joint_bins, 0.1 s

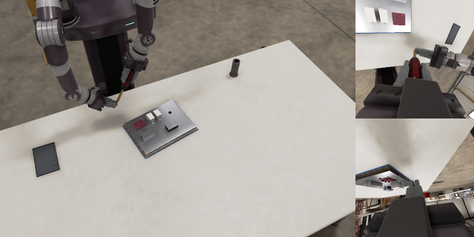R joints 15 52 53 78 78 44 -4, 339 -106 87, -1 70 -71, -100 0 1, 2. L joints -21 26 38 109 101 26 -77, 341 -23 217, 2 -47 -88, 0 -88 47, 30. Torso joints 834. Base. Camera 1300 -242 1193, -55 27 -79, 42 91 2

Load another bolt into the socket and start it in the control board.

127 128 128 128 129 128 128 0 128 128 128 128 128 128 128 0 128 128 128 128
